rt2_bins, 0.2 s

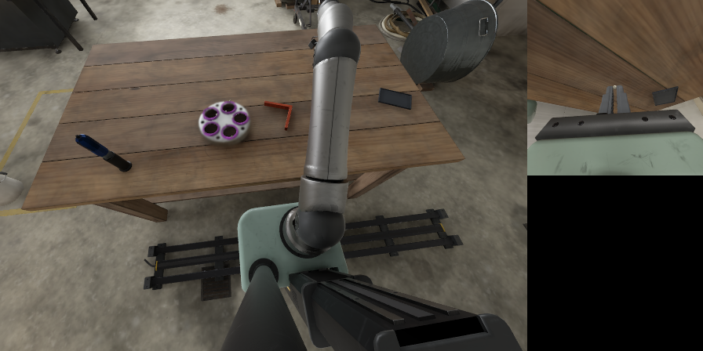R 623 -250 109, -36 -33 -87, 67 -74 0, 6. Base. Camera -9 142 631, 40 -5 -91, -13 -99 0

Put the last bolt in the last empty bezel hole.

0 127 143 127 132 124 107 254 128 128 128
